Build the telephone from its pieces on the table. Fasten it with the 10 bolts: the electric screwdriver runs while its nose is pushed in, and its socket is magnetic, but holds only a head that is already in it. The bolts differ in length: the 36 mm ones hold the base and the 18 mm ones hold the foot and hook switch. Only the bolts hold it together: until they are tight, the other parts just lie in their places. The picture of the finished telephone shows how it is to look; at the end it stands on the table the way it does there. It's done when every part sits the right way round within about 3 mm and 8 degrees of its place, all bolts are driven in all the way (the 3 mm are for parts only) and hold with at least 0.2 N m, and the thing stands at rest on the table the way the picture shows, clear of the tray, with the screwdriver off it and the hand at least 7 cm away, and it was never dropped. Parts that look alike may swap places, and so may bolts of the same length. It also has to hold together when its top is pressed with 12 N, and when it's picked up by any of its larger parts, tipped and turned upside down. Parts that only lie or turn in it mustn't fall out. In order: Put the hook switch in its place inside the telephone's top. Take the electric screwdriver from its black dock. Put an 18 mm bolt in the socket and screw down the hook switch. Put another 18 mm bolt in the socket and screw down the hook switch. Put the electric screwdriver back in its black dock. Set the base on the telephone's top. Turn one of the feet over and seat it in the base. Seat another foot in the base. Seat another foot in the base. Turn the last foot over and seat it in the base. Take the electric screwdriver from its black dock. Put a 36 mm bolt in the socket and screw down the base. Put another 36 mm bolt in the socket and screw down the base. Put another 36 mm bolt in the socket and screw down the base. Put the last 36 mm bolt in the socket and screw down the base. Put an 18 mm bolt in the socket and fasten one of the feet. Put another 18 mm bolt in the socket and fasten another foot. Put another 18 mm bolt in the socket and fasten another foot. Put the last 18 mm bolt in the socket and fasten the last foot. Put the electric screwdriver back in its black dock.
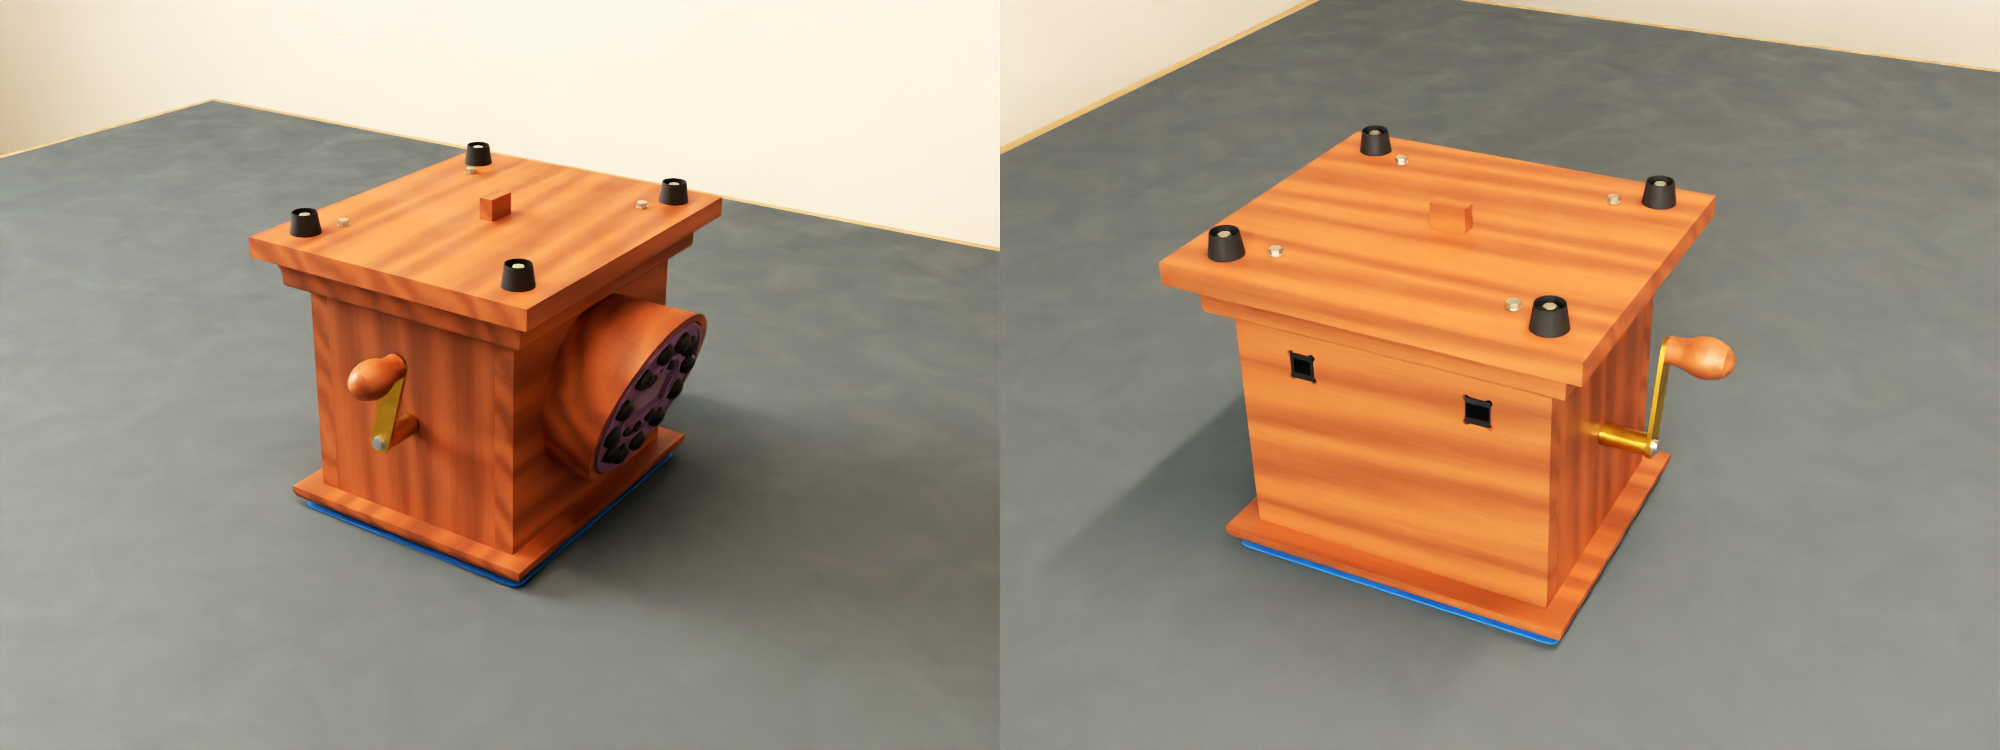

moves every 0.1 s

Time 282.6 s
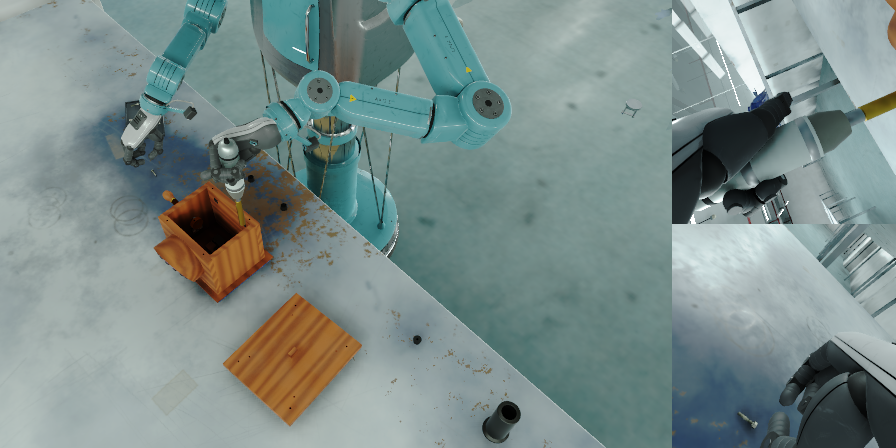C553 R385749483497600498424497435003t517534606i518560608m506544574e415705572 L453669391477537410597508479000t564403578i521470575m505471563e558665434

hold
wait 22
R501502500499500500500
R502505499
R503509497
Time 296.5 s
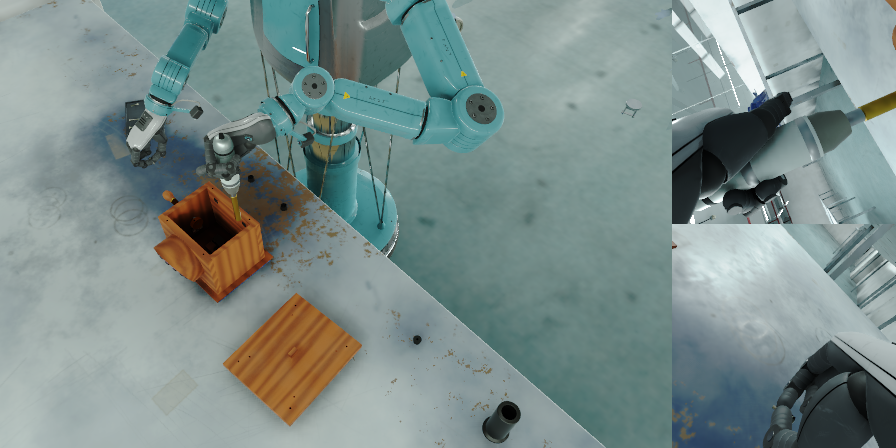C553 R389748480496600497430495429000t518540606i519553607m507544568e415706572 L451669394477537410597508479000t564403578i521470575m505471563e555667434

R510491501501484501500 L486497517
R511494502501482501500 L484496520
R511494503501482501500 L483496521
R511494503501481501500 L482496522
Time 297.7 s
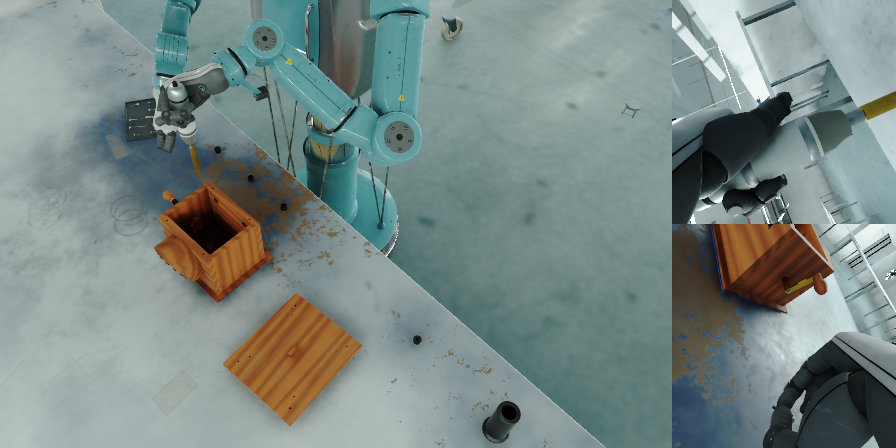C553 R401739486480598497499496400000t518540606i519553607m507544568e401699583 L429665421477537410597508479000t564403578i521470575m505471563e522682436

R507491506500484509500 L485496524
R506491505499485510500 L484496524
R505491505499486511500 L484496524
R504490505498487512500 L485496524
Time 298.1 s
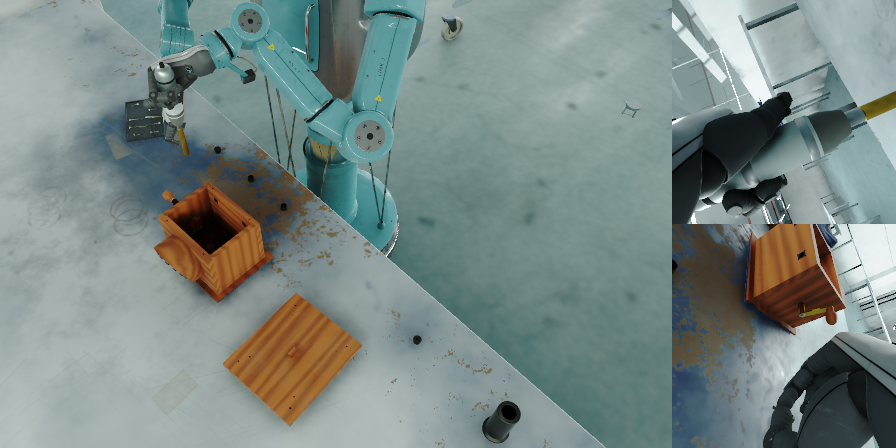C553 R403735488467594490521497402000t518540606i519553607m507544568e397696586 L422664430477537410597509479000t564403578i521470575m505471563e510684439

R504489505497488513500 L485497524
R503488504497489514500 L485497524
R502488504496490514500 L485497525
R502488503495490515500 L486496524
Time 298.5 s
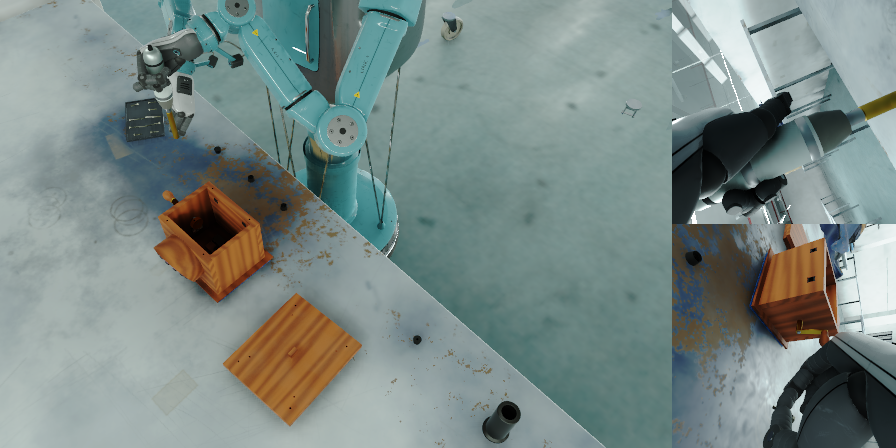C553 R403730489451584478537497407000t518540606i519553607m507544568e395694589 L416662440477537410597508479000t564403578i521470575m505471563e499685444

R502488503495491515500 L486496524
R501487502494493515500 L486496524
R500486502493494516500e499498509 L486496525
R501485502493494516500 L486496525
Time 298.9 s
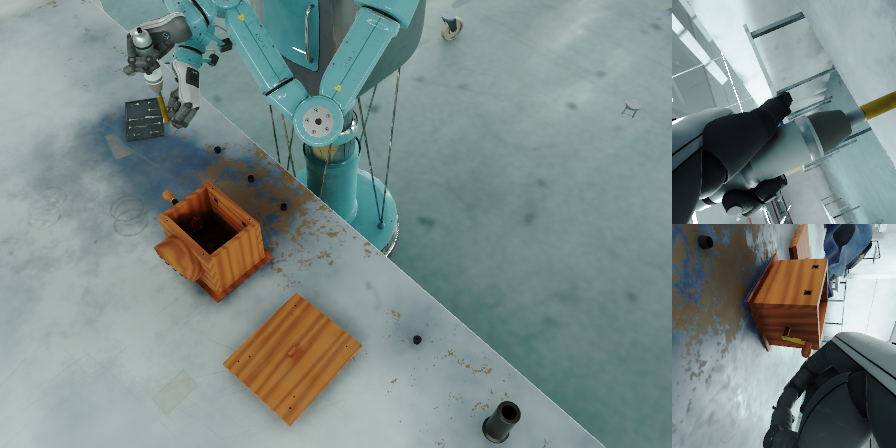C553 R403724490436569465547498412000t518540606i519553607m507544568e395693593 L410661450477537410597508479000t564403578i521470575m505471562e489684450

R501485502492494516500 L487497525
R501485502492496516500 L487497525
R501484502491497516500 L487497525
R500484502491497516500 L488497524
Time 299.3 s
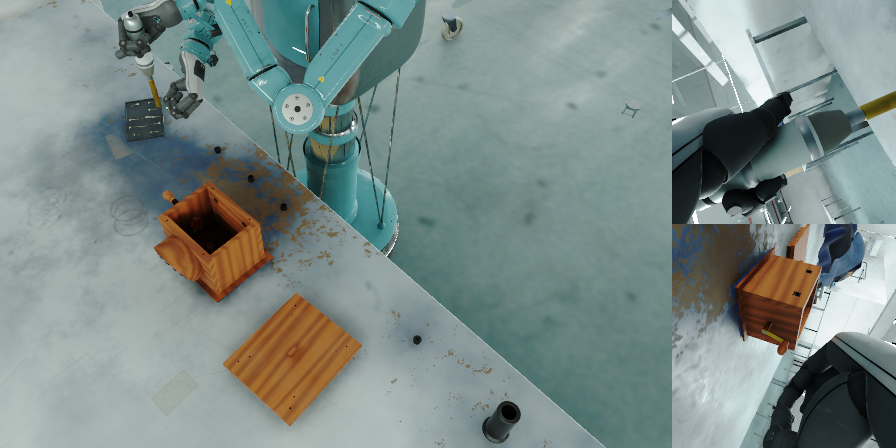C553 R403716490426548453553498415000t518540606i519553607m507544568e396694598 L404660460477537410597508479000t564403578i521470575m505471562e480683456

R500484502491498516500 L489498523e484493513
R500482502491499515500 L490500520e486491508
R501482502492499514500 L492502517e489489502
R499482501493499512500 L494502513e491489499
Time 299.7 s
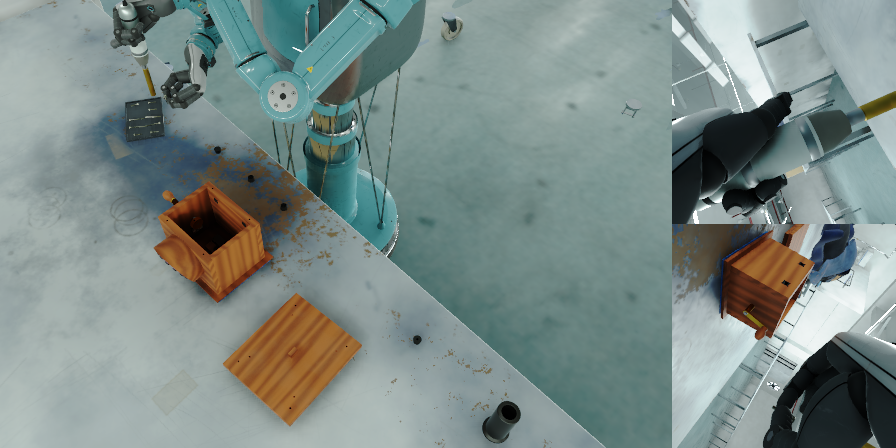C553 R403708491419525447555499416000t518540606i519553607m507544568e399695602 L400660468477537410597508479000t564403578i521470575m505471562e474679460

R497482499495499508500 L496502509
R496484498497499504500 L498503505e497494498
R496488498 L499503503e499493495
R497494498 L500502501
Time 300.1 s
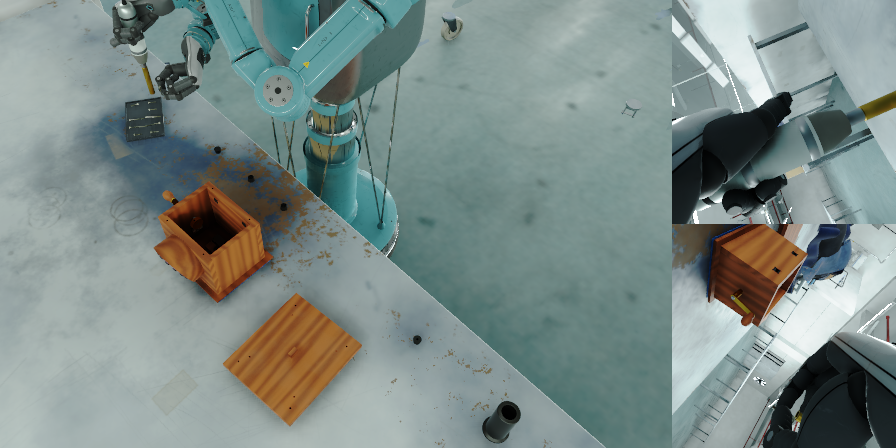C553 R401702490419519445556499417000t518540606i519553607m507544568e398694602 L399662470477537410597508479000t564403578i521470575m505471562e473676459

hold
hold
hold
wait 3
R500499500
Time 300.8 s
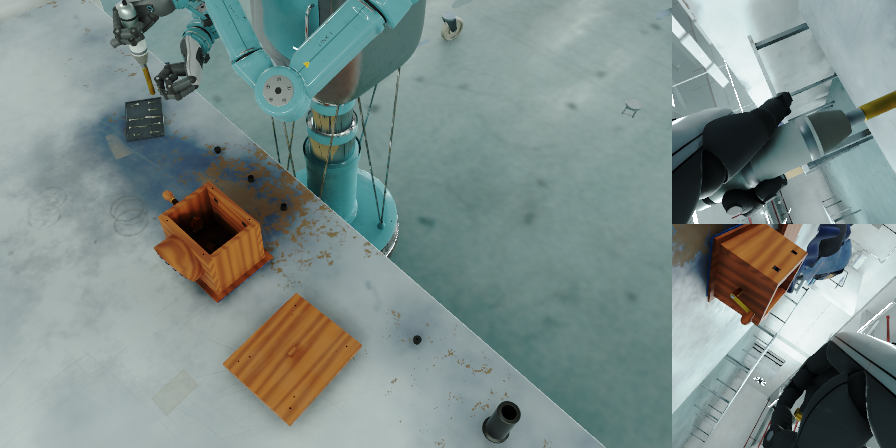C553 R401702490419519445556499417000t518540605i519553607m507544568e398694601 L399662470477537410597508479000t564403578i521470575m505471562e473676459

hold
hold
hold
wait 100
R499500498500501500500
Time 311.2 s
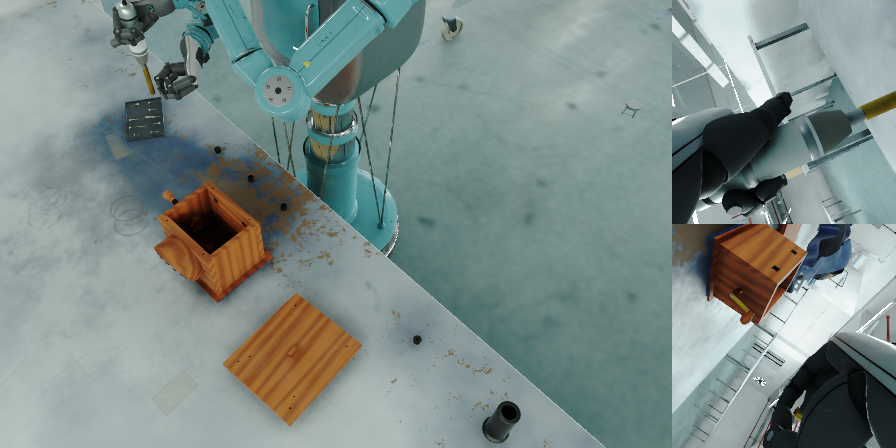C553 R401702489419519445556499417000t518540605i519553607m507544568e398694601 L399662470477537410597508479000t564403578i521470575m505471562e473676459

R497501496500503500500
R494501493500504500500
R493501491500505500500
R492500489500505500500
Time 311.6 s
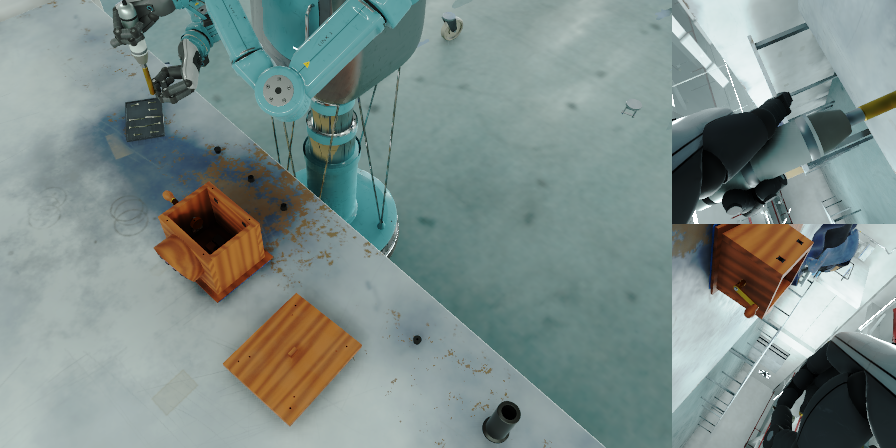C553 R399702487416519450551499414000t518540605i519553607m507544568e399696598 L399662470477537410597508479000t564403578i521470575m505471562e473676459

R492500489500505500500
R492499490500505500500
R494499493500504500500
R496499495500503500500
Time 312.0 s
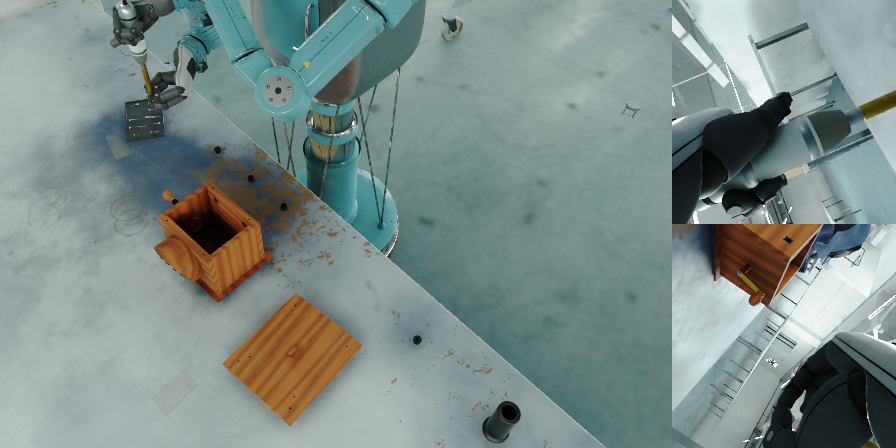C553 R396702483413519455546499411000t518540605i519553607m507544568e400698592 L399662470477537410597509479000t564403578i521470575m505471562e473676459

R498499497
hold
R499499500
hold
hold
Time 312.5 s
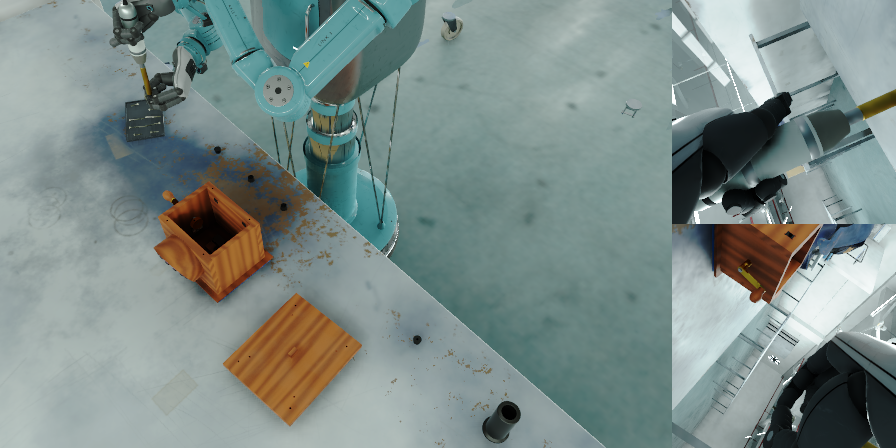C553 R395701482412519456544499410000t518540605i519553607m507544568e401698591 L399662470477537410597509479000t563403578i521470575m505471562e473676459

hold
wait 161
R500500500500501500500
R501500500500503500500
R502500501500506500500
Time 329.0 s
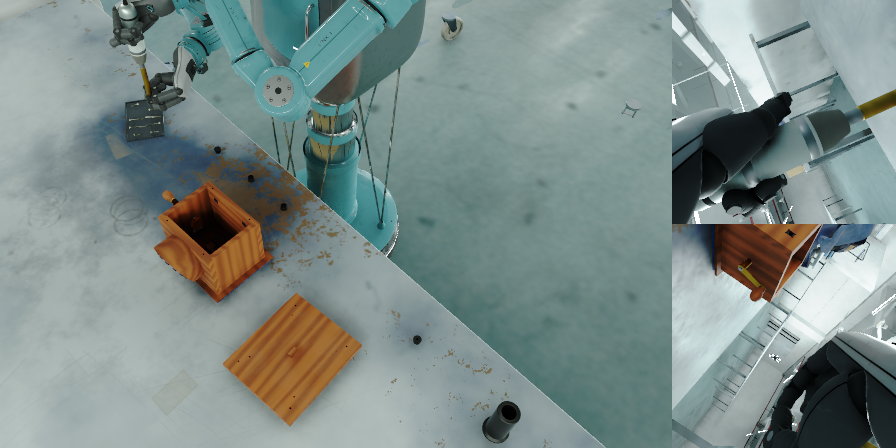C553 R395701483411519458542499409000t518540605i519553607m507544568e402699591 L399662470477537410597509479000t563403578i521470575m505471562e473676459

R503500501500510500500
R503500500500513500500
R503500500500514500500e518512481
R503500500500512500500
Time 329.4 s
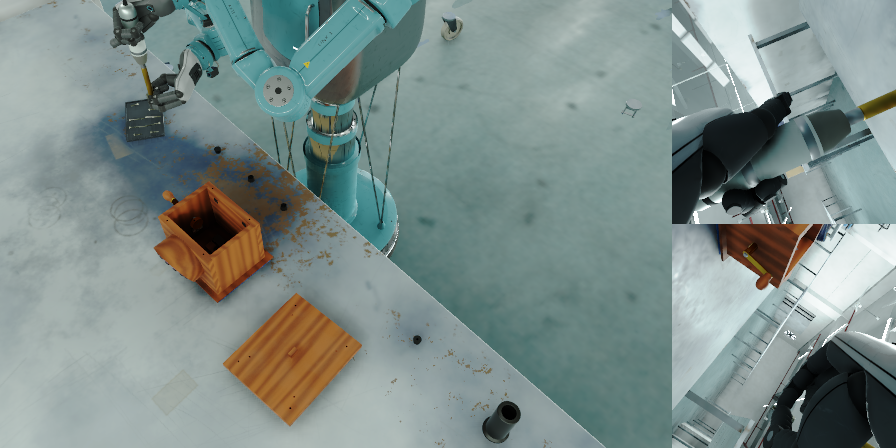C553 R396701483405518473527499404000t518540605i519553607m507544568e409704585 L399662470477537410597509479000t564403578i521470575m505471562e473676459

R502500501499508500500
R501500501500504500500
R501500500500502500500
hold
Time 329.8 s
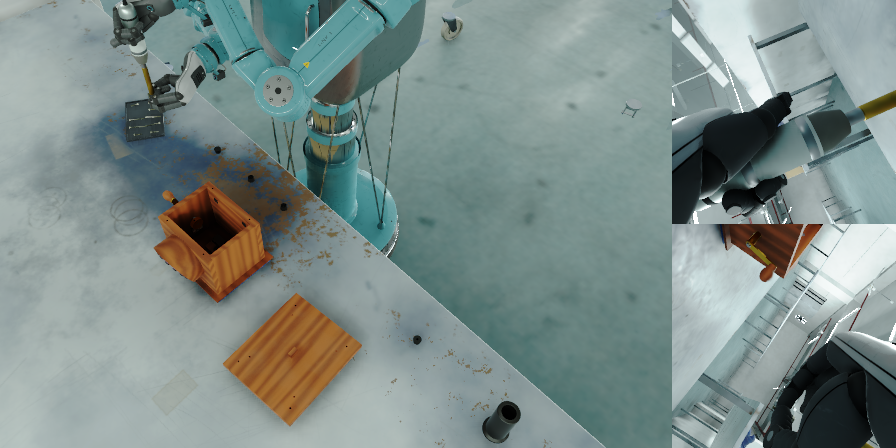C553 R397701484404518481519498402000t518540605i519553607m507544568e412705581 L399662470477537410597509479000t564403578i521470575m505471562e473676459

hold
hold
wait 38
Ri500499500
hold
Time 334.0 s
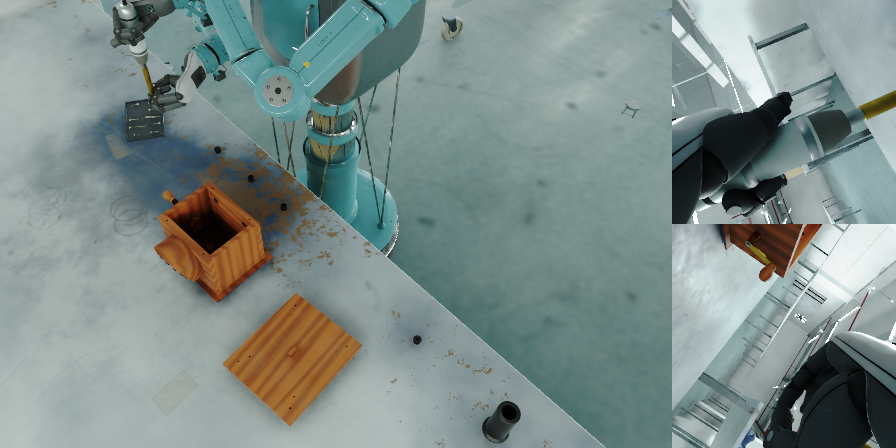C553 R397701484404518481519498402000t518540605i519553607m507544568e412705581 L399662470477537410597508479000t564403578i521470575m505471562e473676459

hold
Rt500502499
hold
Ri500499499
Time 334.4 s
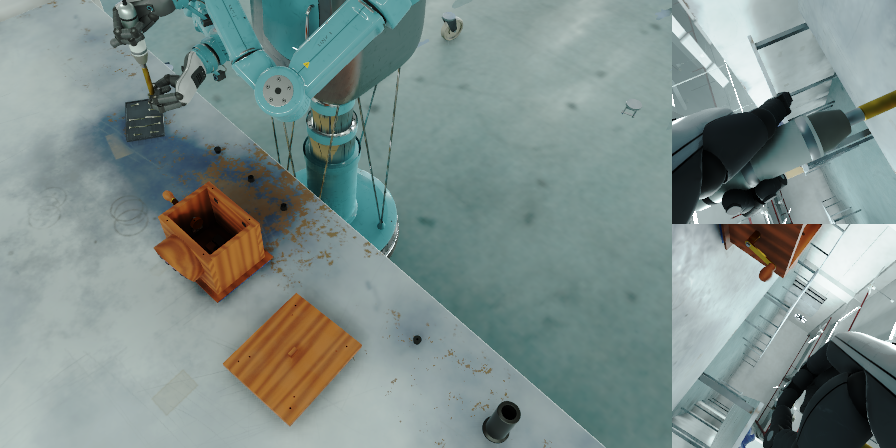C553 R397701484404518481519498402000t518540605i519552607m507544568e412705581 L399662470477537410597508479000t564403578i521470575m505471562e473676459

hold
hold
hold
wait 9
Rt501501500
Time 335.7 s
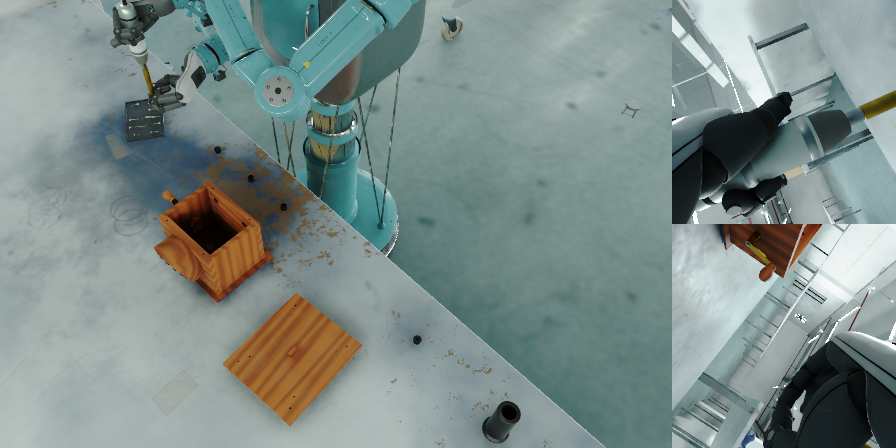C553 R397701484404518481519498402000t518540605i519553607m507544568e412705581 L399662470477537410597508479000t564403578i521470575m505471562e473676459

hold
hold
hold
hold
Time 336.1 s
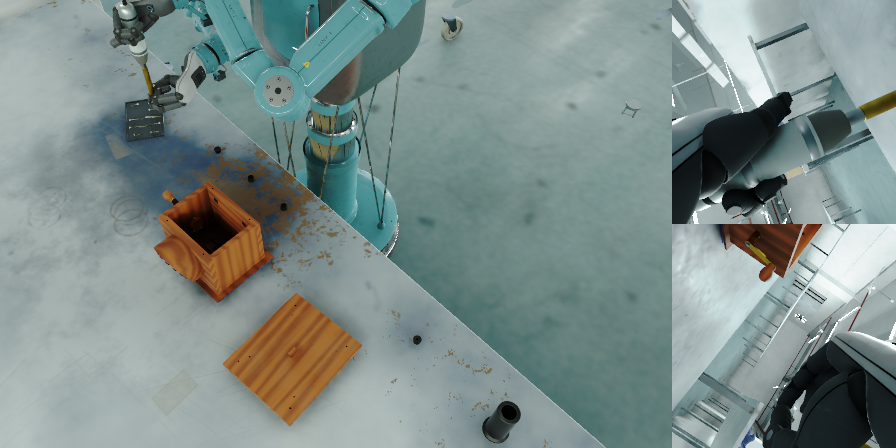C553 R397701484404518481519498402000t518540606i519553607m507544568e412705581 L399662470477537410597508479000t564403578i521470575m505471562e473676459

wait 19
Rt499501499
hold
hold
hold
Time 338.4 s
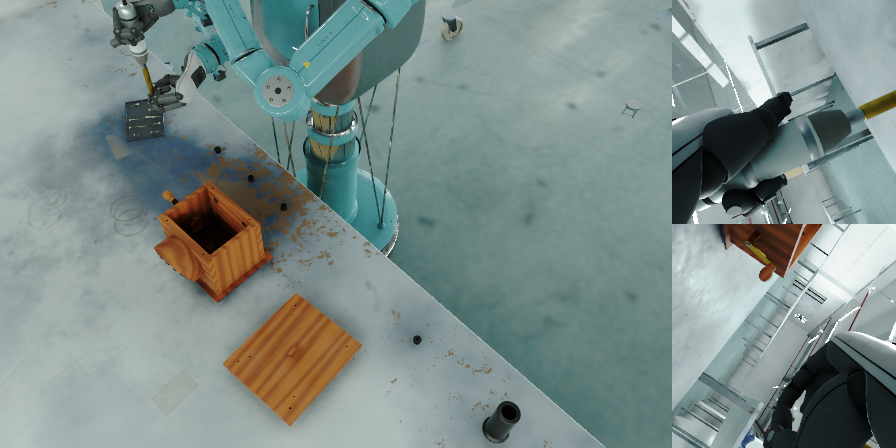C553 R397701484404518481519498402000t518540605i519553607m507544568e412705581 L399662470477537410597508479000t564403578i521470575m505471562e473676459

Rt500501500
hold
hold
hold
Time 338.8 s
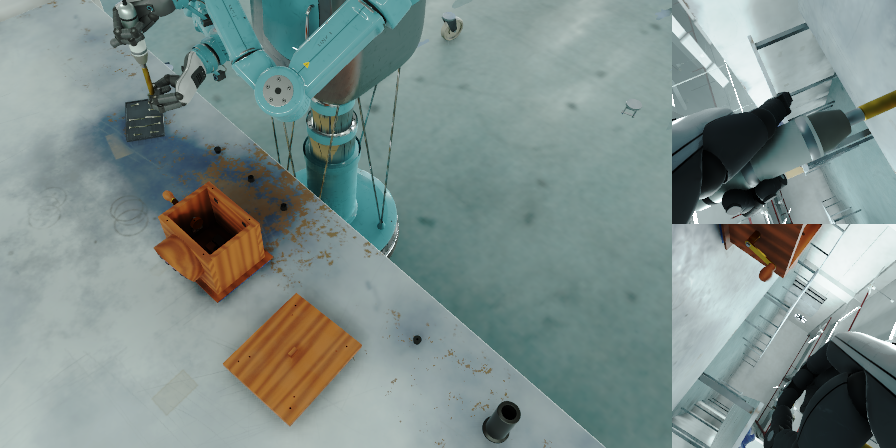C553 R397701484404518481519498402000t518540606i519553607m507544568e412705581 L399662470477537410597508479000t564403578i521470575m505471562e473676459

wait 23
Rt501501499
hold
hold
hold
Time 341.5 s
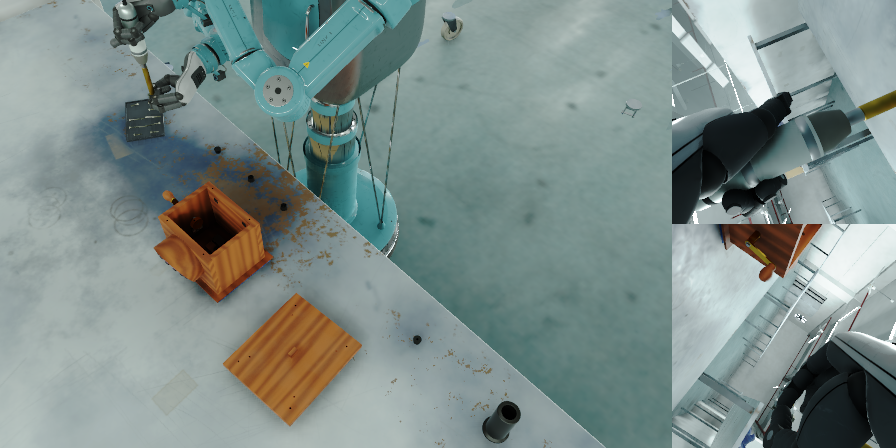C553 R397701484404518481519498402000t518540605i519553607m507544568e412705581 L399662470477537410597509479000t564403578i521470575m505471562e473676459

hold
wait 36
Rt499501500
hold
hold
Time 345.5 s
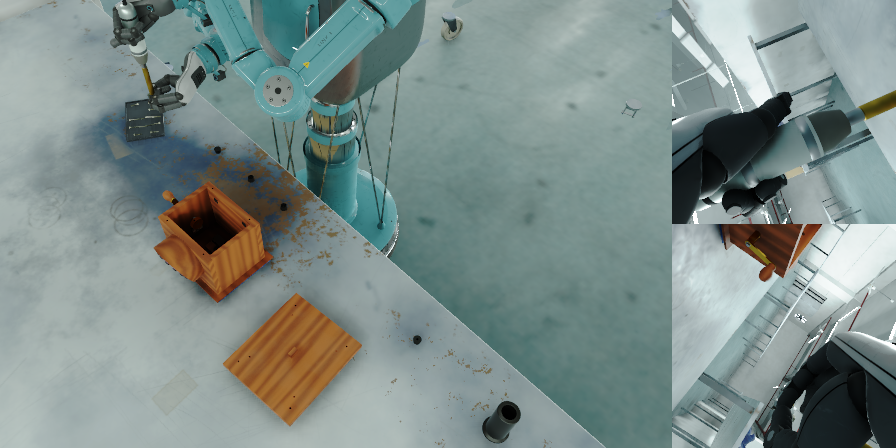C553 R397701484404518481519498402000t517540606i519553607m507544568e412705581 L399662470477537410597508479000t564403578i521470575m505471562e473676459

hold
hold
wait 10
Rt501501499
hold
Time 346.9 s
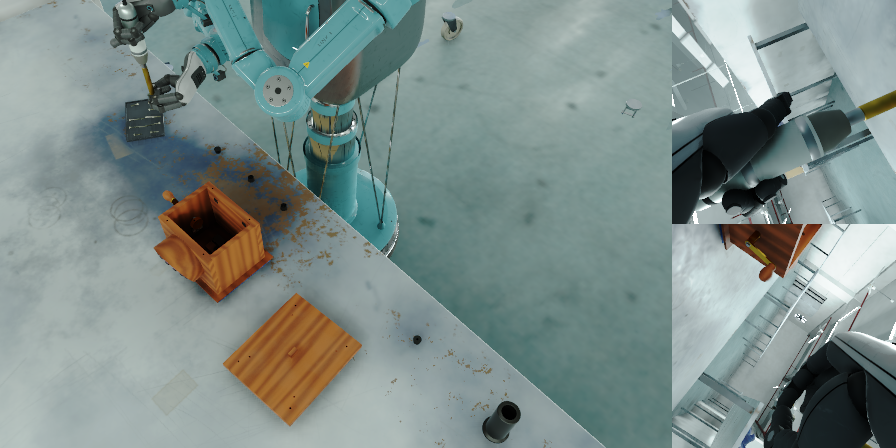C553 R397701484404518481519498402000t518540606i519553607m507544568e412705581 L399662470477537410597508479000t564403578i521470575m505471562e473676459

hold
hold
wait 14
R501500500
R502500499500499500500
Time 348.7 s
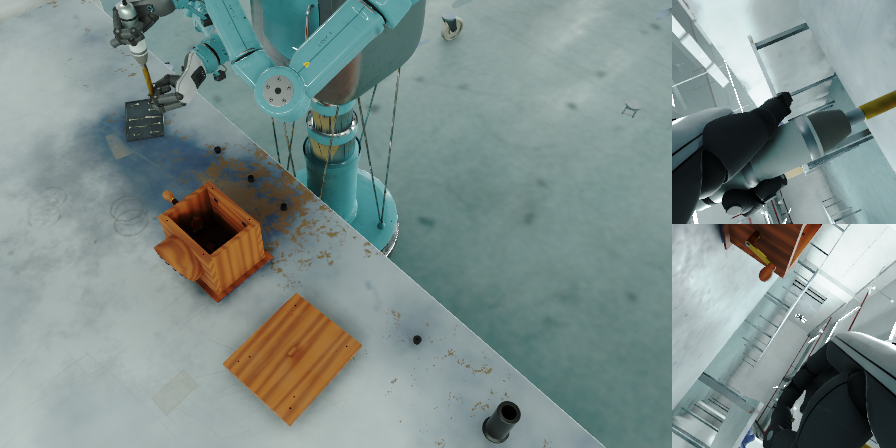C553 R397701484404518481519498402000t518540605i519553607m507544568e412705581 L399662470477537410597508479000t564403578i521470575m505471562e473676459

R504500498
R505499498500498501500
R505498498
R503497498500499500500
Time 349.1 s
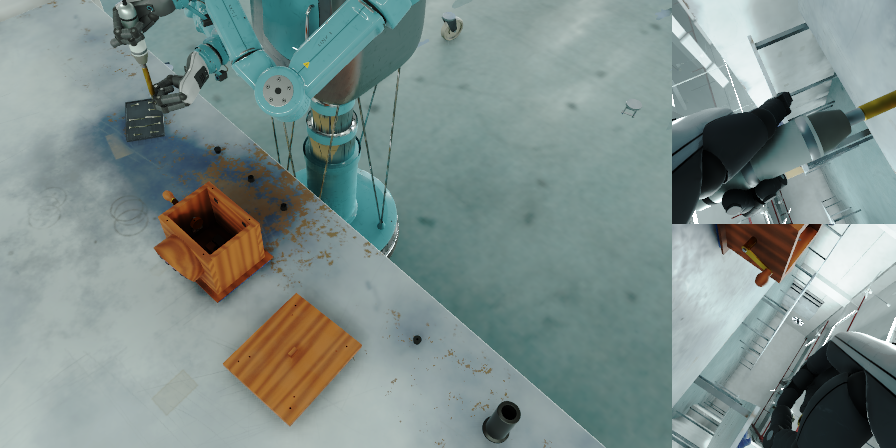C553 R399701483404517479521498402000t518540605i519553607m507544568e412706581 L399662470477537410597508479000t564403578i521470575m505471562e473676459

R502497499
R501497500500499500500
R501497500500498500500
R500498500500496500500
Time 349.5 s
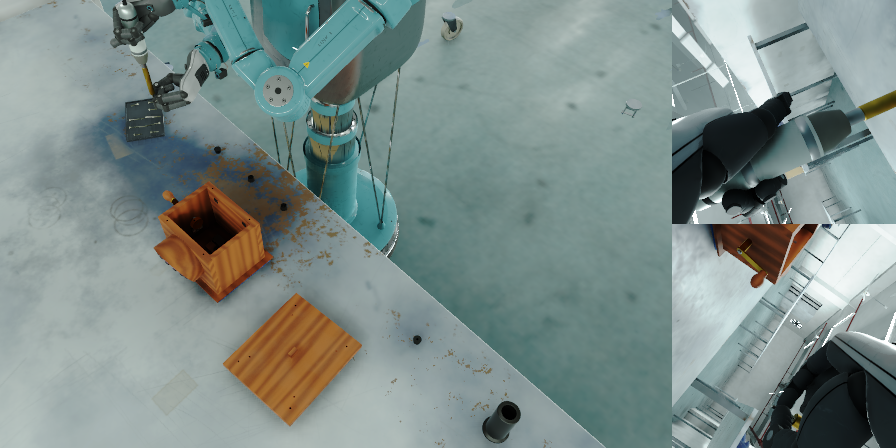C553 R399700482404518477523498403000t518540605i519553607m507544568e412705581 L399662470477537410597508479000t564403578i521470575m505471562e473676459

R500499500500495500500
R500500501500495500500
hold
R501499500500498500500
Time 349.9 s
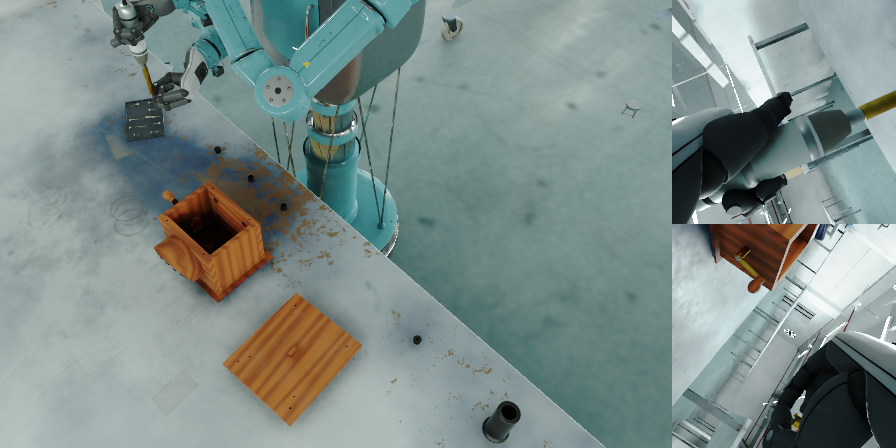C553 R399700483406518472529498404000t518540605i519553607m507544568e410704583 L399662470477537410597508479000t564403578i521470575m505471562e473676459

R500499500500500500500
R500500501500503500500
R499500501500505500500t499502500
R499500500500506500500
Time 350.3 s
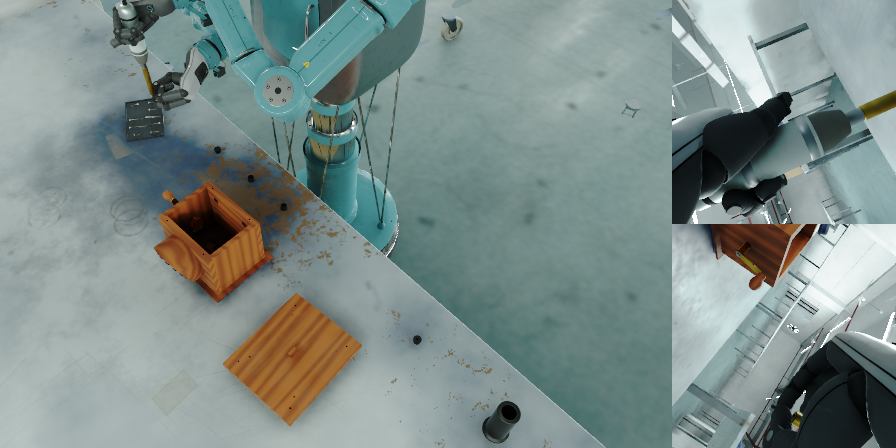C553 R399700483405518476525498403000t518540606i519553607m507544568e411705582 L399662470477537410597508479000t564403578i521470575m505471562e473676459

R499500499500507500500
R500500499500507500500
R500500499500506500500t500501499
R501499498500504500500
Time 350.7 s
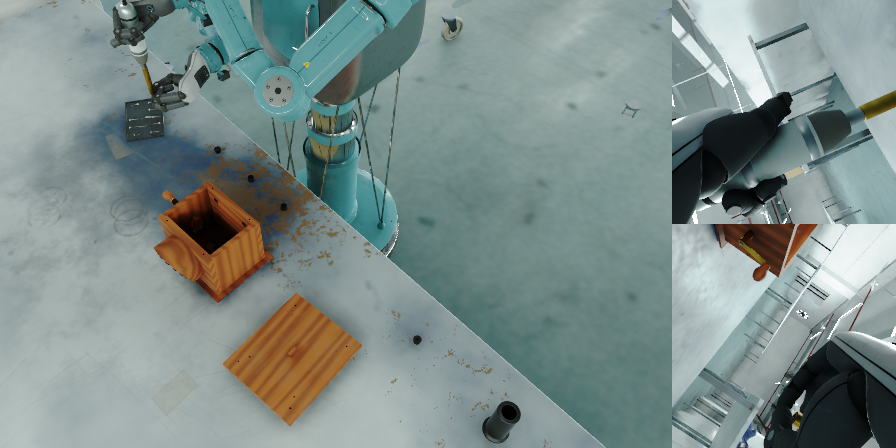C553 R399700483403518484516498401000t518540606i519553607m507544568e415706578 L399662470477537410597508479000t564403578i521470575m505471562e473676459

hold
R501499499
R502500500500498500500
R502500501500496500500
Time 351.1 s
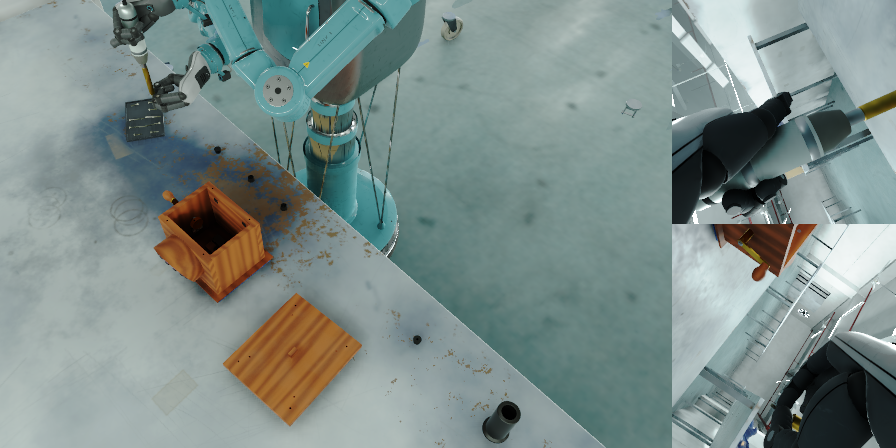C553 R399699482403518484516498401000t518540606i519553607m507544568e415707578 L399662470477537410597508479000t564403578i521470575m505471562e473676459

R501500502500495500500
R499499503500494500500
R499499502500493500500
R498499502500493500500
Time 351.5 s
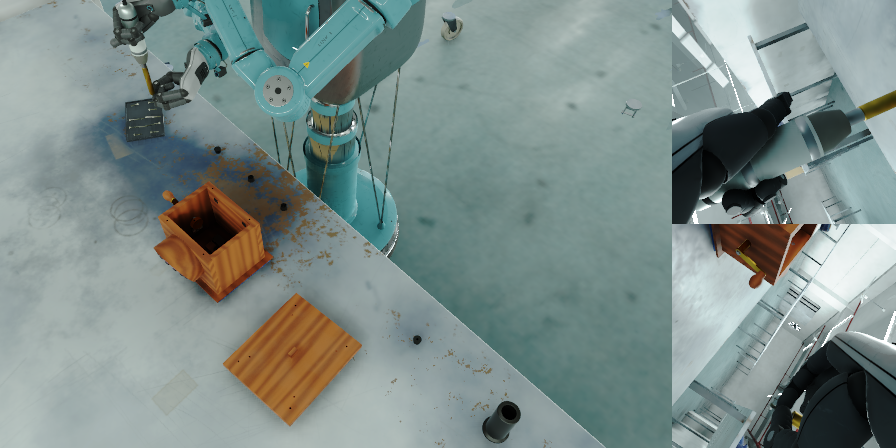C553 R399699483405518475525499403000t518540606i519553607m507544568e412705582 L399662470477537410597508479000t564403578i521470575m505471562e473676459

R499500500500495500500
R498500499500497500500
hold
R500499499500501500500
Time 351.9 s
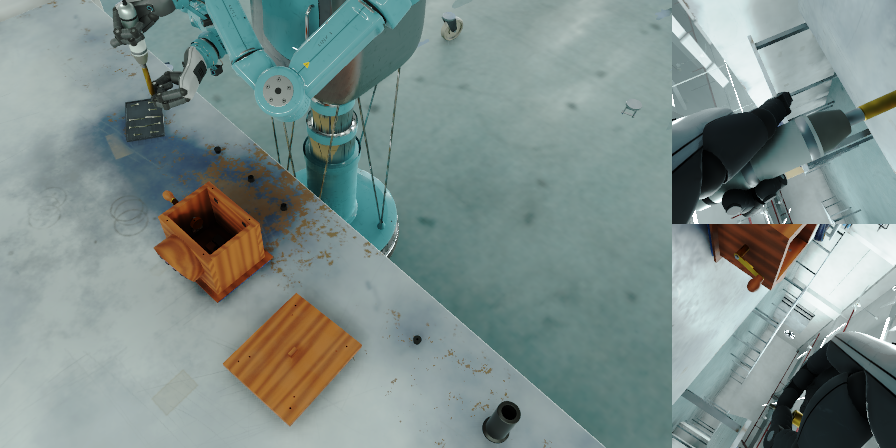C553 R399699483406518471529499404000t518540606i519553607m507544568e409704584 L399662470477537410597508479000t564403578i521470575m505471562e473676459

R501499499500503500500
R501500499500505500500
R501501500500505500500
R501502500500504500500
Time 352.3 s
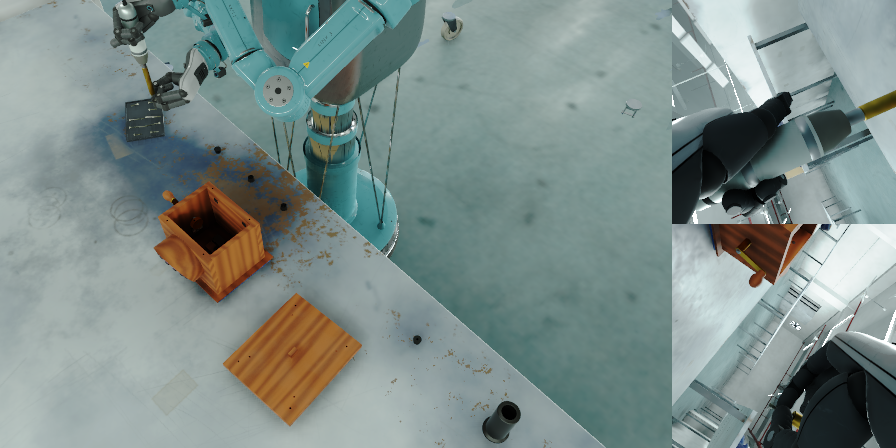C553 R399699482404518477523499403000t518540606i519553607m507544568e412705581 L399662470477537410597508479000t564403578i521470575m505471562e473676459

R501503500
R500505500
R500506500e498499501
R500506500
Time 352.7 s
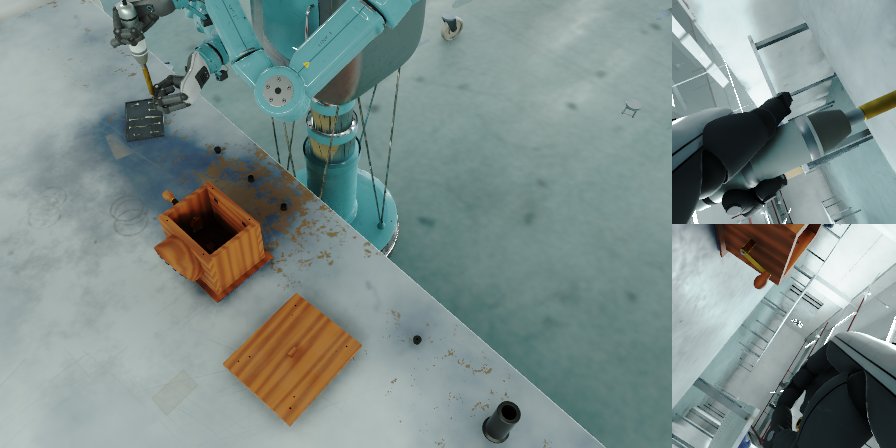C553 R399701482404518478522499402000t518540606i519553607m507544568e413706581 L399662470477537410597508479000t564403578i521470575m505471562e473676459

R500505500
R500504500
R500503500
hold
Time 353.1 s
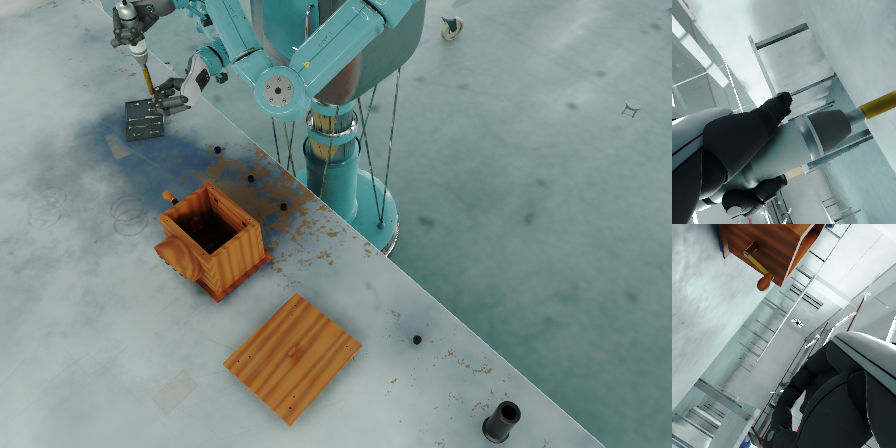C553 R399703482404518478522499402000t518540606i519553607m507544568e413706581 L399662470477537410597508479000t564403578i521470575m505471562e473676459

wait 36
Rt501502499
hold
hold
hold
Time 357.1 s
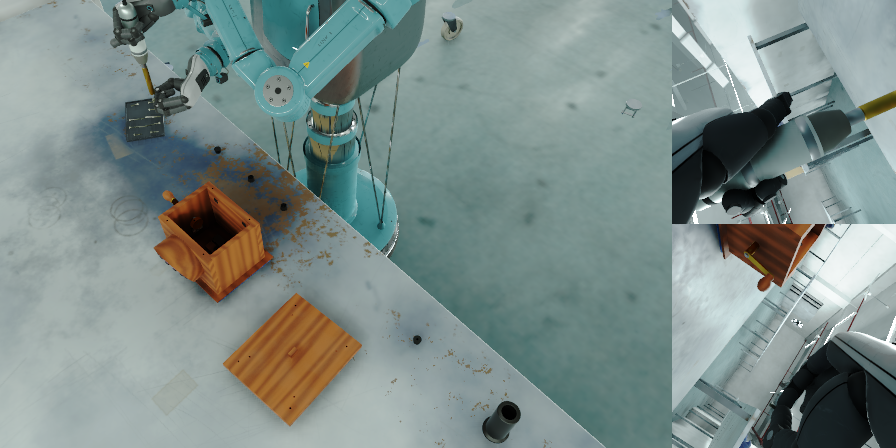C553 R399703482404518478522499402000t518540606i519553607m507544568e413706581 L399662470477537410597508479000t564403578i521470575m505471562e473676459

hold
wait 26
Rt500502499
hold
hold
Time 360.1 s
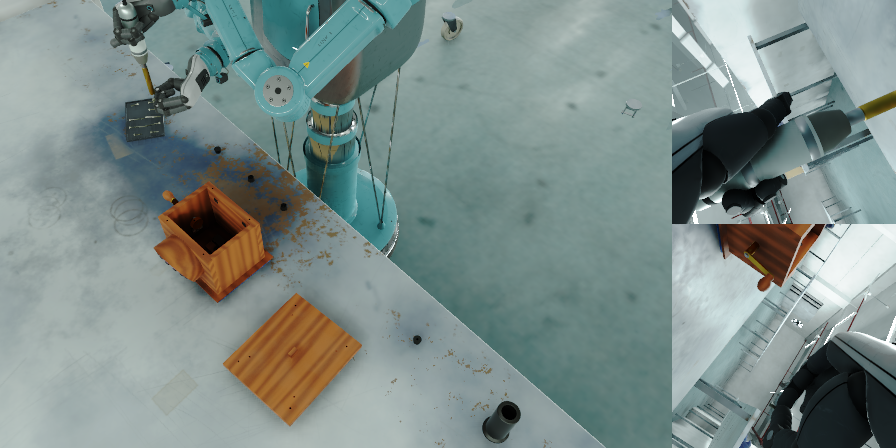C553 R399703482404518478522499402000t518540606i519553607m507544568e413706581 L399662470477537410597508479000t564403578i521470575m505471562e473676459

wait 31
R500499499
R499499497
R498498495
R498498494
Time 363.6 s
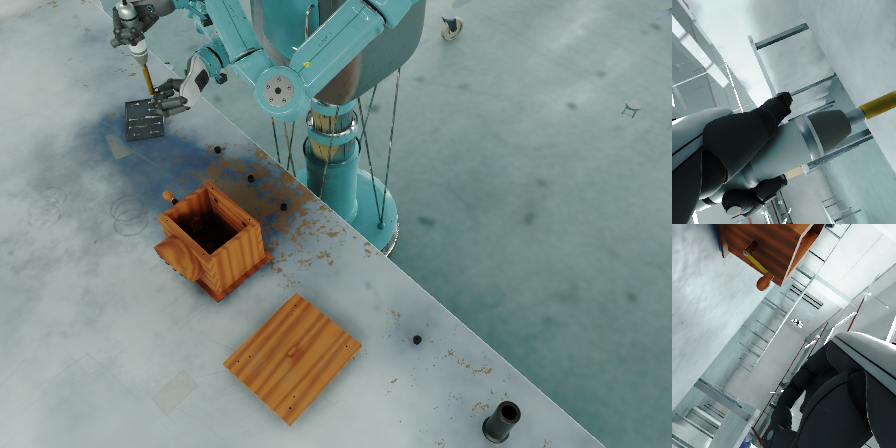C553 R399702481404518478522499402000t518540606i519553607m507544568e413706580 L399662470477537410597508479000t564403578i521470575m505471562e473676459

R498498493
R498498493
R498497493
R498498495
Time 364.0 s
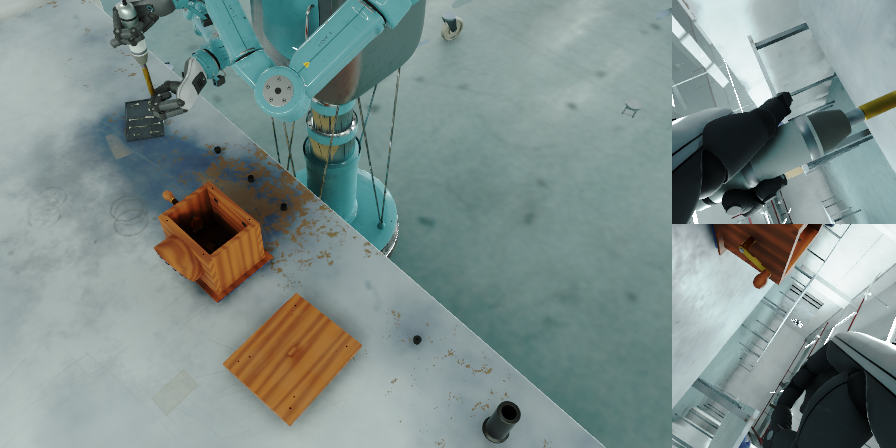C553 R398702478404518478522499402000t518540606i519553607m507544568e413705577 L399662470477537410597508479000t564403578i521470575m505471562e473676459

R499499497
hold
hold
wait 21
Rt499502499
